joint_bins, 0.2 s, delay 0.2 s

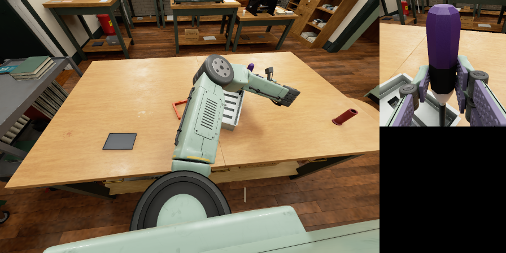R joints 15 106 116 84 -38 -95 64, 813 -420 928, 95 17 -25, 17 -98 1, 30. Torso joints 620. Base. Head -8 54. Camera 228 -10 1340, 58 -8 -81, -14 -99 0

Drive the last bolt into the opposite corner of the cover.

128 127 128 127 129 128 128 0 128 128 128 128 128 128
